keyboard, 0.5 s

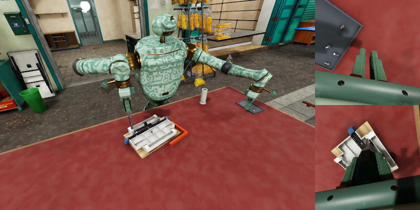R -168 400 592, 0 100 0, -24 0 97, 33. L 559 552 763, -11 99 -1, -72 -9 -69, 11. Base. Camera 598, -3 55 83, 100 5 0

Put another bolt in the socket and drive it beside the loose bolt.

R> x33 L> d51 f4 w22 k1 e32 l5
